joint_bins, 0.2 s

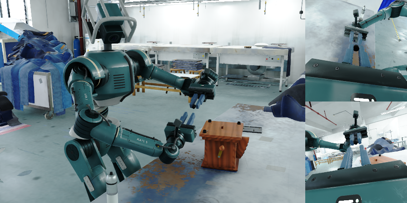R joints 62 46 -88 78 22 71 -126, 490 -108 262, 0 91 42, 100 0 0, 21. L joints 62 28 -54 94 -76 59 -41, 489 -44 293, 0 -91 -42, -100 0 0, 16. Torso joints 387. Base. Camera 946 -1248 623, -46 85 -24, 88 47 -2

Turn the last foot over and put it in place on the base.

128 126 130 131 128 123 128 48 128 128 128 128 128 128 128 33 128 128 128 128
